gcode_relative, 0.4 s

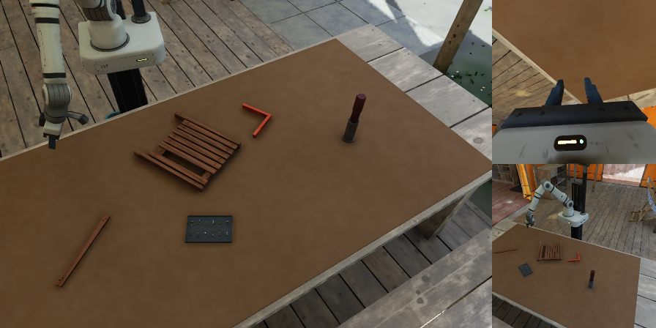R 548 -239 861, -9 -38 -92, 98 -20 -1, 40. Base. Camera 1590 142 1849, -59 18 -78, 29 96 1

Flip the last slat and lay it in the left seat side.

G91 G1 X70.2 Y27.2 Z-3.4 A-6.0 B1.5 C14.6 S40.0
